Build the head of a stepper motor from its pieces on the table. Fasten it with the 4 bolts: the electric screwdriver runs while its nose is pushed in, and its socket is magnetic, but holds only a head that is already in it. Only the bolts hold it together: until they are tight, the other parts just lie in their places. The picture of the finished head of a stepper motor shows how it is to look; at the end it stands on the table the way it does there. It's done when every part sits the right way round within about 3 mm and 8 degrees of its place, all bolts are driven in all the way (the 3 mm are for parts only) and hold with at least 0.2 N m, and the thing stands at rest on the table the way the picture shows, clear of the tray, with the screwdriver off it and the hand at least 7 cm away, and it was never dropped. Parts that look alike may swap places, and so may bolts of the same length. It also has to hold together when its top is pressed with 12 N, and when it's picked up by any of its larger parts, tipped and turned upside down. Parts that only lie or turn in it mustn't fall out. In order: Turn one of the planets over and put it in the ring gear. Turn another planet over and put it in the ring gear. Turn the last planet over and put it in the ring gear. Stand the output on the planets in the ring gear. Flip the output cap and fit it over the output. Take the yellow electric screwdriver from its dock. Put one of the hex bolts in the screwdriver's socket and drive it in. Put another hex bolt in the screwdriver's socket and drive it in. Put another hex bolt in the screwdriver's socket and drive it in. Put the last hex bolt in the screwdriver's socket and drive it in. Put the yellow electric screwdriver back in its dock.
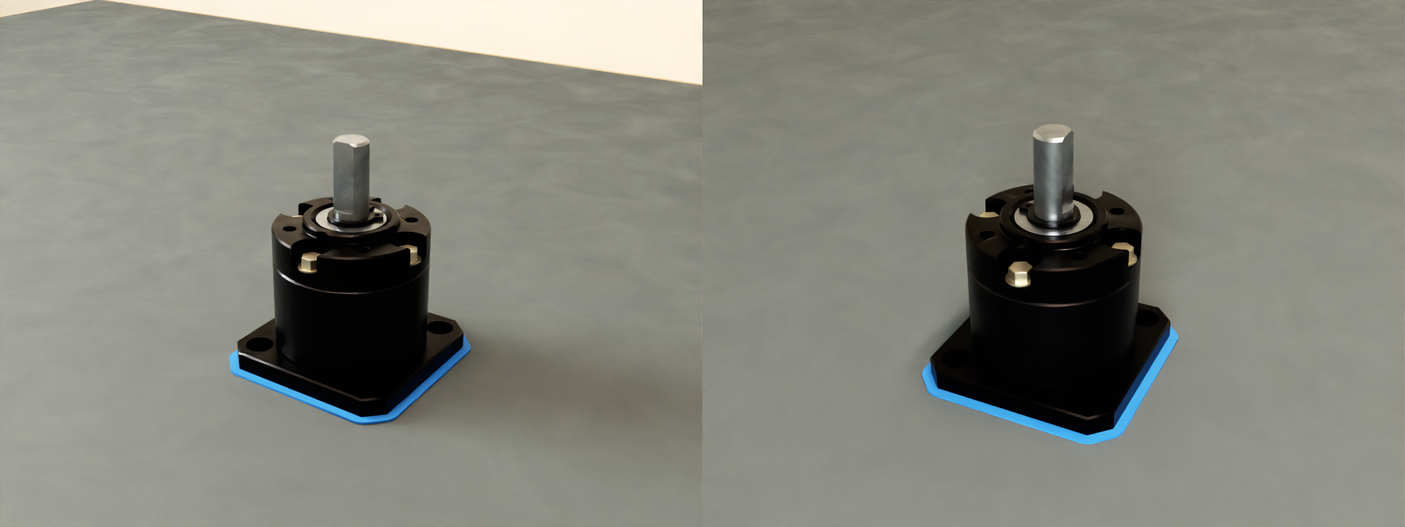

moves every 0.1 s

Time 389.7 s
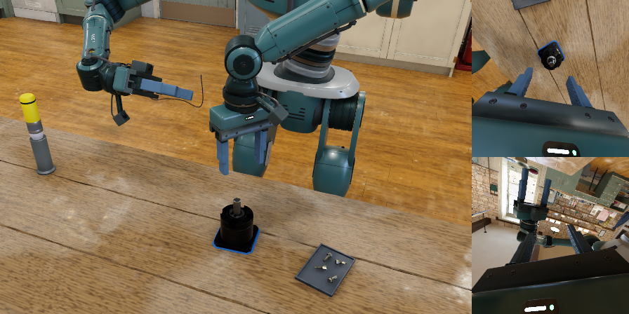C534 R474599458592505462531550581061e416580551 L505624428500600500414500448063e569533434

R473505508505500513500 L520520488500486500460
R465506511506500516500 L527525484500483500460e519513492
R460507513507500517500 L529528482500481500461e525521489
R457507514508500518500 L532530480500480500500
R457506513508500519500 L531529480500480500500e527525492
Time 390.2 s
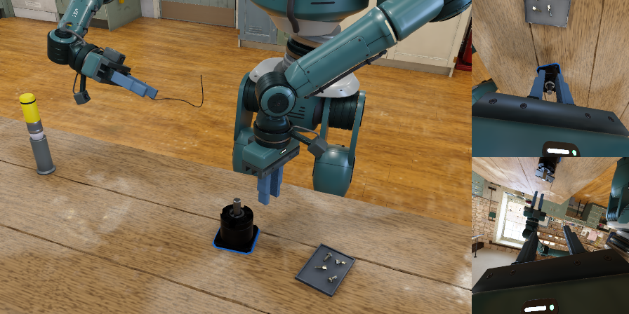C534 R455603464586536464516547587051e413568556 L519638420500600500435500424018e579541430

R457507514508500519500 L532530482500480500500
R456506515507500519500 L533528482500480500500e528524496
R457505516507499518500e498489506 L532527482499481500500e527523498
R457505516508499519500 L531529483500480500500
R458504514508500519500 L527528484500482500500
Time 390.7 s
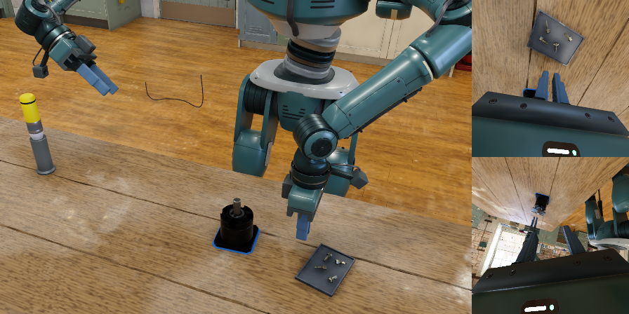C534 R432606472569567472501538593051e412562560 L535653411500600500467500406010e593553428

R457508515508500519500 L524530487500485500500e513521501
R456507515507500518500 L516525491499490500500e511522502
R456506515507500518500 L511520495500494500500
R455505515508500519500 L506513497500497500500
R456505515508500519500 L502507499
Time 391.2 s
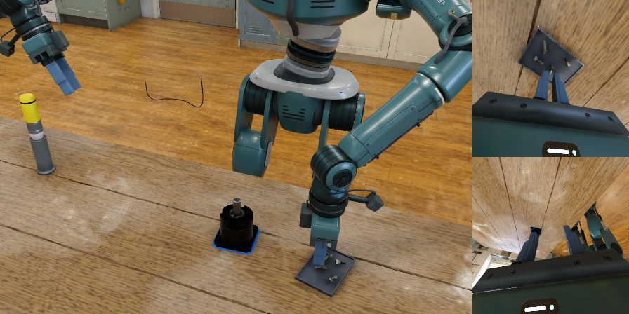C534 R409609480542589482491523597051e411559560 L542664407500600500480500402010e597563429

R457504514508500519500 L499503500
R456503515508500519500
R456503515508499519500
R457504515507499518500
R463506513506500516500
